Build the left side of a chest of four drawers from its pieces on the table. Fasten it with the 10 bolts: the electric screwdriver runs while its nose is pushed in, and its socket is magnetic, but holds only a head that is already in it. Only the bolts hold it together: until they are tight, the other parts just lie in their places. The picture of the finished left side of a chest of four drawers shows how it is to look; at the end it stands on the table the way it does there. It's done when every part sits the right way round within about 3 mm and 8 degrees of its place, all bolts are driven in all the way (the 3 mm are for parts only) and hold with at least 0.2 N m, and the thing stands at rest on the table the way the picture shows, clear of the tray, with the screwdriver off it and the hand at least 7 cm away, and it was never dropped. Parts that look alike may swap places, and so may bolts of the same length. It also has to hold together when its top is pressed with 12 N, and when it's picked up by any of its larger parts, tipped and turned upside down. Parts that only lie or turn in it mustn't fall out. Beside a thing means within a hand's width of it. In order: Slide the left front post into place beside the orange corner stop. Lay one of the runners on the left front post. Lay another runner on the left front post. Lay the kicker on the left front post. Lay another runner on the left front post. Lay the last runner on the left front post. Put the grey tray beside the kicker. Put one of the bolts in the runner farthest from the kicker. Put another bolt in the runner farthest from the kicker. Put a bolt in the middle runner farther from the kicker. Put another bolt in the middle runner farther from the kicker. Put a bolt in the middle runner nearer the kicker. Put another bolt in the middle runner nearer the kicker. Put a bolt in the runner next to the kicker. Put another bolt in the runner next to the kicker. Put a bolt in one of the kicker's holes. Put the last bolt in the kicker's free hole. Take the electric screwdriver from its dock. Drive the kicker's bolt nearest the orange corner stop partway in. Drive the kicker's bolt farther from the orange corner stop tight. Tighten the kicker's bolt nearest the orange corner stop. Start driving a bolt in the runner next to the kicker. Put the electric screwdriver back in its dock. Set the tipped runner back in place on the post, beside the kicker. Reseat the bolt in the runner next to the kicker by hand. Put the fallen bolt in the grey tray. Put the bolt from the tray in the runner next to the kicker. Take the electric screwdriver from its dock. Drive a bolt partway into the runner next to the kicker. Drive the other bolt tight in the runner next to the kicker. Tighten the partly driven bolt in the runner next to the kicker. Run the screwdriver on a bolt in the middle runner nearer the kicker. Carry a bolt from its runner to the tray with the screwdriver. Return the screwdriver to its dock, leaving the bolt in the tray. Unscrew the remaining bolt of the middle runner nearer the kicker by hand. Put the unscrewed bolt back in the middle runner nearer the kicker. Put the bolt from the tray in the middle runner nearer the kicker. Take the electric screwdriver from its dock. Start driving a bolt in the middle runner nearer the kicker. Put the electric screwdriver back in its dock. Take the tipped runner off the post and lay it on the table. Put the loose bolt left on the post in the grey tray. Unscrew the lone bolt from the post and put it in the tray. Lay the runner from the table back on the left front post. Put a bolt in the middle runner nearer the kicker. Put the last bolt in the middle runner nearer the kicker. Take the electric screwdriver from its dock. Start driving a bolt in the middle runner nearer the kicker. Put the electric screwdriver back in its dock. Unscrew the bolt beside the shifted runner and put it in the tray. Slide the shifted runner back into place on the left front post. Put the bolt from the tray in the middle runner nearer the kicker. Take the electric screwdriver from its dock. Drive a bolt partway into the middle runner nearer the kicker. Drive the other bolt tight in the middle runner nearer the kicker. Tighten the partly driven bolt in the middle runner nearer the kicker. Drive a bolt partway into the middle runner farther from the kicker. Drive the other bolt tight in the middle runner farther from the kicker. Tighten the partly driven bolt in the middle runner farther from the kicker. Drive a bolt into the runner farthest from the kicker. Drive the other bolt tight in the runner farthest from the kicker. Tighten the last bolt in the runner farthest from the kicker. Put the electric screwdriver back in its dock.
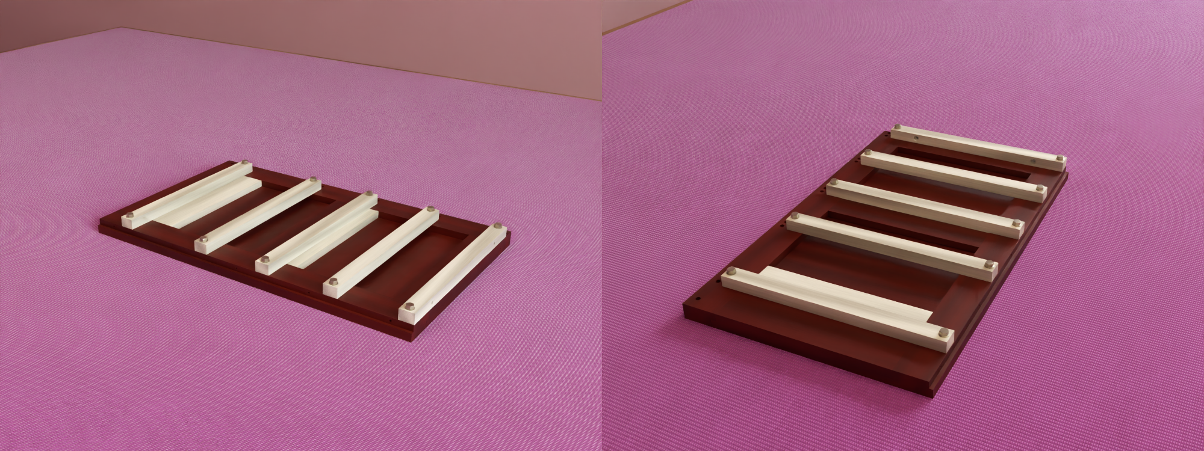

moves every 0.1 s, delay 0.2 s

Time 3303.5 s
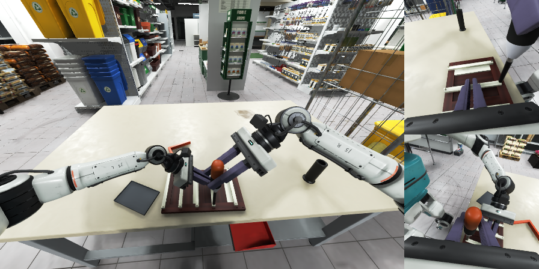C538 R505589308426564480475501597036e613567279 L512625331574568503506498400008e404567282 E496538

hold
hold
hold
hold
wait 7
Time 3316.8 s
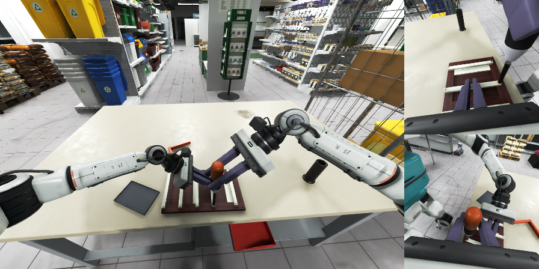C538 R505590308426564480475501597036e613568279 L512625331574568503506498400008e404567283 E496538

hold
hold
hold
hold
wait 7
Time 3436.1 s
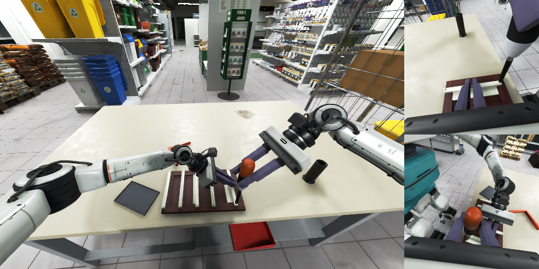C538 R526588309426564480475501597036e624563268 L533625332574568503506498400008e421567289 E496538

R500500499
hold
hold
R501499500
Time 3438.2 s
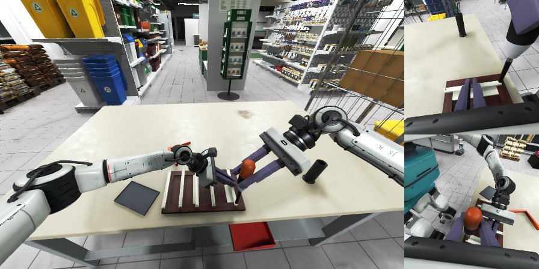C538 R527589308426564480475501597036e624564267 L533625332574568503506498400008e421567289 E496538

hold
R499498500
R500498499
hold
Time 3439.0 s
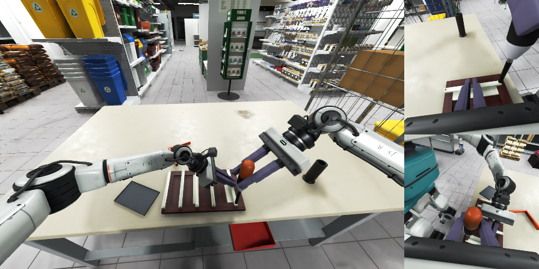C538 R526589308426564480475501597036e624564267 L533625332574568503506498400008e421567289 E496538

R500499500
hold
hold
hold
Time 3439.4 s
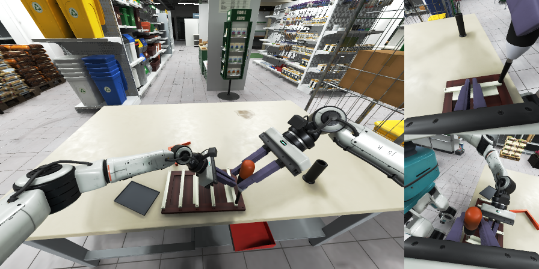C538 R526589308426564480475501597036e624564267 L533625332574568503506498400008e421567289 E496538

hold
hold
hold
hold
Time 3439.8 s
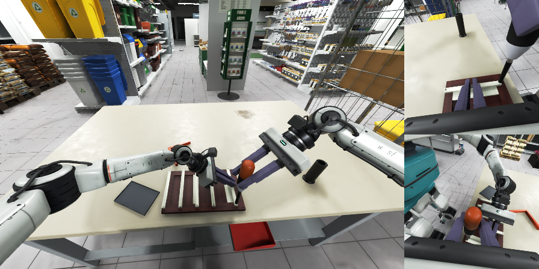C538 R526589308426564480475501597036e624564267 L533625332574568503506498400008e421567289 E496538

hold
hold
hold
hold
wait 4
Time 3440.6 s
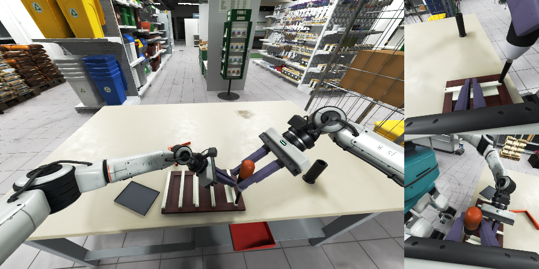C538 R526589308426564480475501597036e624564267 L533625332574568503506498400008e421567289 E496538

hold
hold
hold
hold
hold
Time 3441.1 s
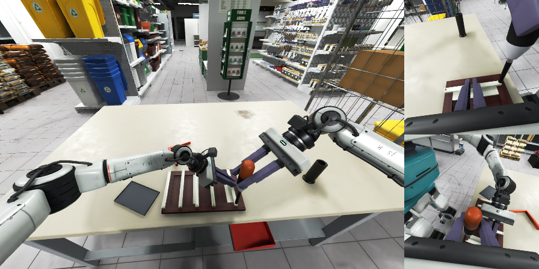C538 R526589308426564480475501597036e624564267 L533625332574568503506498400008e421567289 E496538

hold
hold
hold
hold
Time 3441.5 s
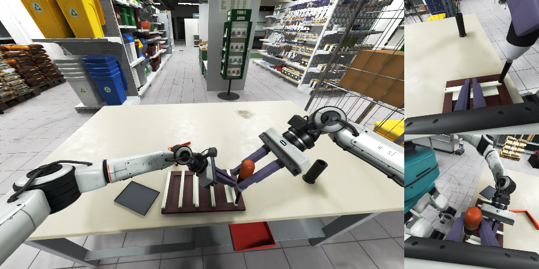C538 R526589308426564480475501597036e624564267 L533625332574568503506498400008e421567289 E496538

hold
hold
hold
hold
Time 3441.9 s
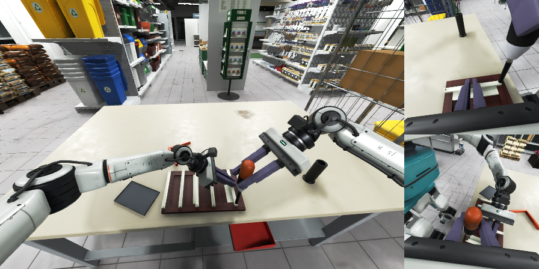C538 R526589308426564480475501597036e624564267 L533625332574568503506498400008e421567289 E496538

hold
hold
hold
hold
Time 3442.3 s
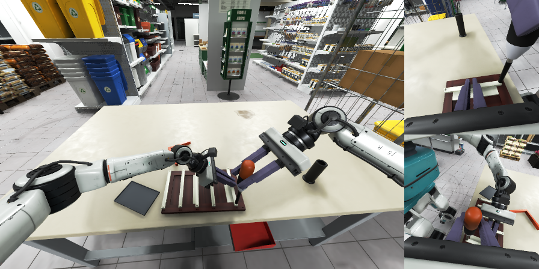C538 R526589308426564480475501597036e624564267 L533625332574568503506498400008e421567289 E496538

hold
hold
hold
hold
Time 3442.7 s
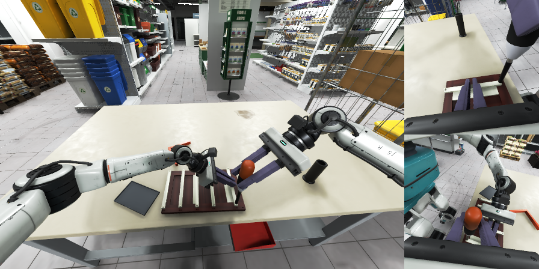C538 R526589308426564480475501597036e624564267 L533625332574568503506498400008e421567289 E496538

hold
hold
hold
hold
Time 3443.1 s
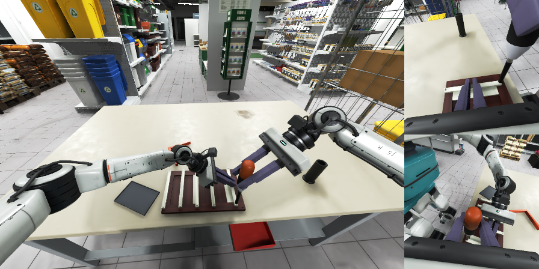C538 R526589308426564480475501597036e624564267 L533625332574568503506498400008e421567289 E496538

hold
hold
hold
hold
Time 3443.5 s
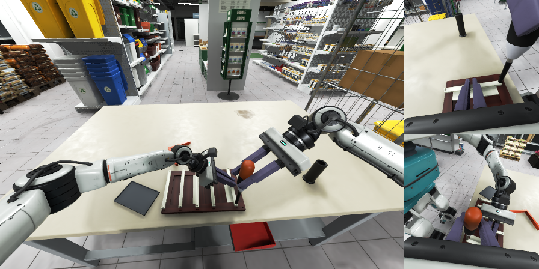C538 R526589308426564480475501597036e624564267 L533625332574568503506498400008e421567289 E496538

hold
hold
hold
hold
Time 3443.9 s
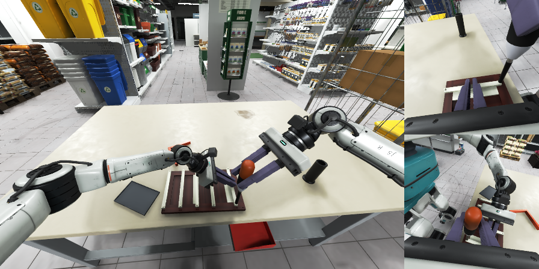C538 R526589308426564480475501597036e624564267 L533625332574568503506498400008e421567289 E496538

hold
hold
hold
hold
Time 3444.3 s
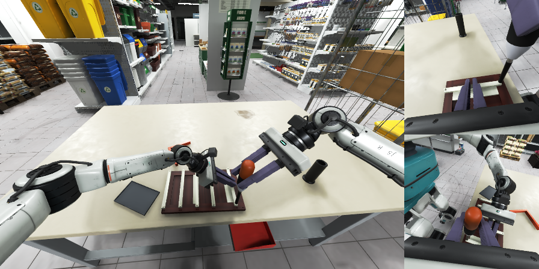C538 R526589308426564480475501597036e624564267 L533625332574568503506498400008e421567289 E496538

hold
hold
hold
hold
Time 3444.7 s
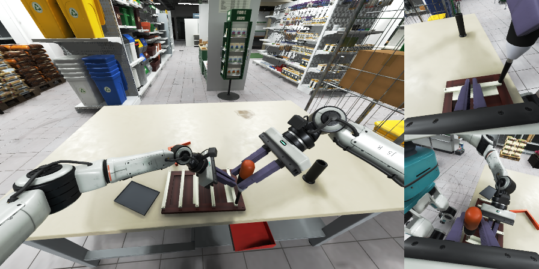C538 R526589308426564480475501597036e624564267 L533625332574568503506498400008e421567289 E496538

hold
hold
hold
hold
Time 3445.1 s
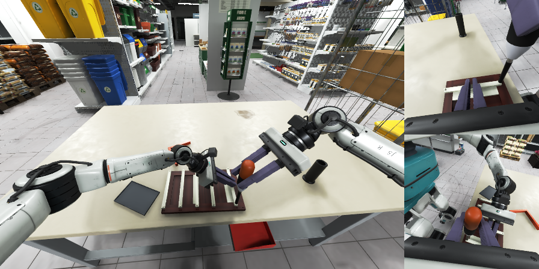C538 R526589308426564480475501597036e624564267 L533625332574568503506498400008e421567289 E496538

hold
hold
hold
hold
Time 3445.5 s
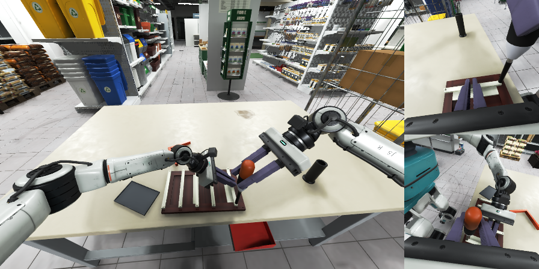C538 R526589308426564480475501597036e624564267 L533625332574568503506498400008e421567289 E496538

hold
hold
hold
hold
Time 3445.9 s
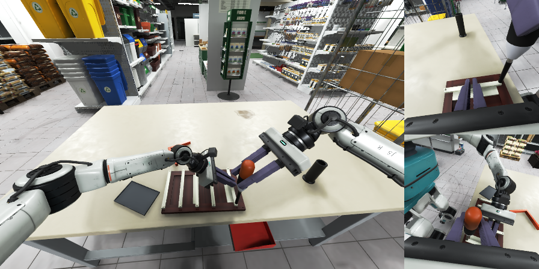C538 R526589308426564480475501597036e624564267 L533625332574568503506498400008e421567289 E496538

hold
hold
hold
hold
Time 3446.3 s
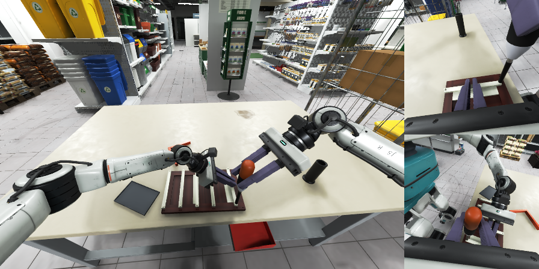C538 R526589308426564480475501597036e624564267 L533625332574568503506498400008e421567289 E496538

hold
hold
hold
hold
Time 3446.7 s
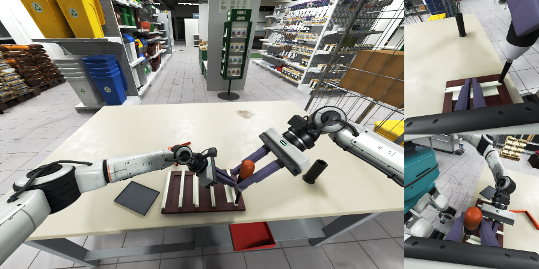C538 R526589308426564480475501597036e624564267 L533625332574568503506498400008e421567289 E496538

hold
hold
hold
hold
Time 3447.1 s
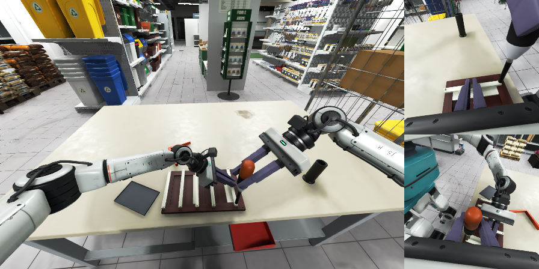C538 R526589308426564480475501597036e624564267 L533625332574568503506498400008e421567289 E496538

hold
hold
hold
hold
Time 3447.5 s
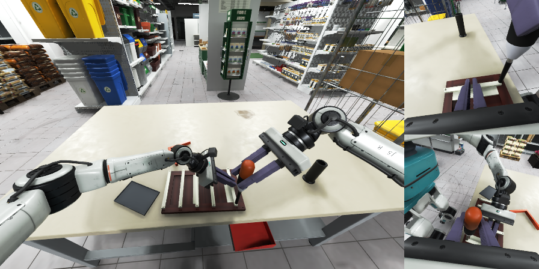C538 R526589308426564480475501597036e624564267 L533625332574568503506498400008e421567289 E496538

hold
hold
hold
hold
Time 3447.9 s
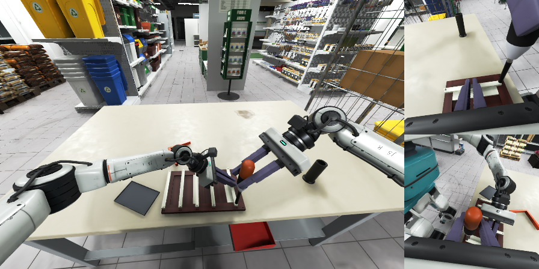C538 R526589308426564480475501597036e624564267 L533625332574568503506498400008e421567289 E496538

hold
hold
hold
hold
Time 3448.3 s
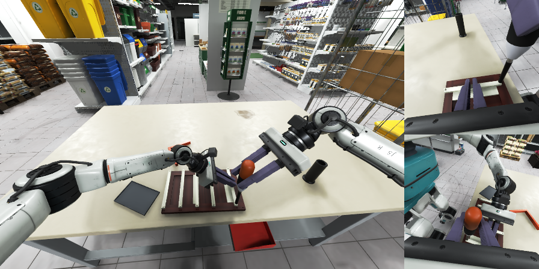C538 R526589308426564480475501597036e624564267 L533625332574568503506498400008e421567289 E496538

hold
hold
hold
hold
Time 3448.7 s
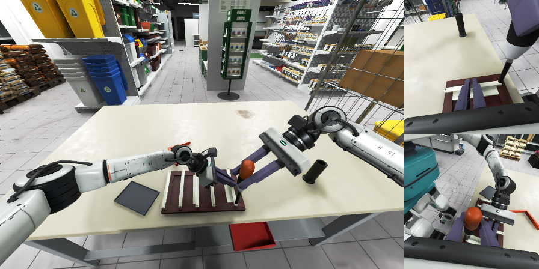C538 R526589308426564480475501597036e624564267 L533625332574568503506498400008e421567289 E496538

hold
hold
hold
hold
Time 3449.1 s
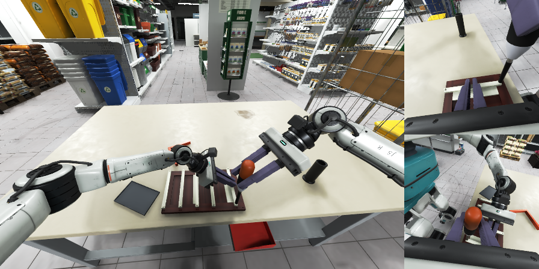C538 R526589308426564480475501597036e624564267 L533625332574568503506498400008e421567289 E496538

R501500501 L499501500
R501501501
R501502500
R500503500
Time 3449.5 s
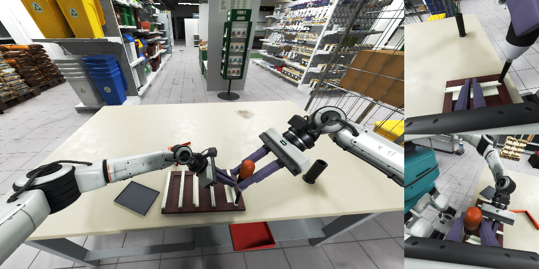C538 R526589309426564480475501597036e624564267 L533625332574568503505498400008e421567289 E496538

R500504500
R501504500
R501504500
hold
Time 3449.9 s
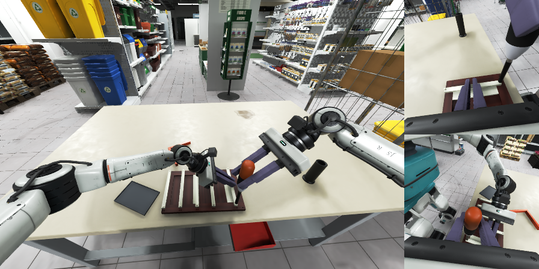C538 R526590309426564480475501597036e624564267 L533625332574568503506498400008e421567290 E496538

R500505500
hold
hold
hold
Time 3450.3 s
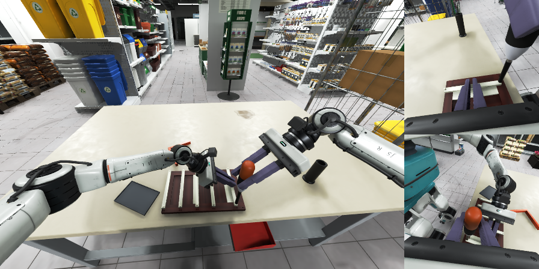C538 R527590309426564480475501597036e625564267 L533625332574568503506498400008e421567290 E496538

hold
R501504501
hold
hold
